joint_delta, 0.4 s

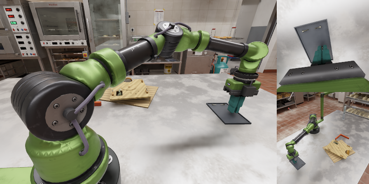R joints 40 73 -61 54 31 94 69, 254 -517 26, 0 0 -100, -7 -100 0, 6. Camera -174 -122 314, 90 -2 -43, -3 -100 -1

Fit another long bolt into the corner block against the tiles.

R514485542494468481344497
